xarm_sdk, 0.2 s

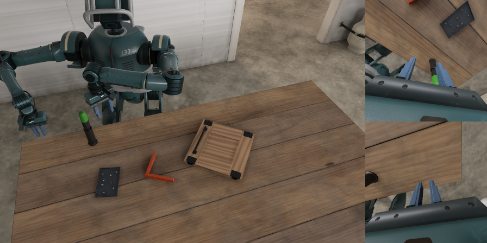R 390 -331 863, 0 0 -100, 35 -94 -1, 18. L 369 3 1015, 0 1 -100, 72 -70 -1, 52. Base. Camera 1171 401 1847, -68 -5 -73, -8 100 0
right.set_servo_cartesian([390.3, -330.6, 862.8, -179.7, 0.1, 20.7])
right.set_gripper_position(137)
left.set_servo_cartesian([369.2, 3.0, 1015.1, -179.5, -0.4, 45.9])
left.set_gripper_position(405)
base.move(0.0, 0.0, 0.0)

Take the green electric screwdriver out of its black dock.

right.set_servo_cartesian([390.4, -330.5, 862.5, -179.7, 0.1, 20.7])
left.set_servo_cartesian([360.9, -44.7, 1020.1, -179.9, -0.1, 37.4])
base.move(0.0, 0.1, 0.0)
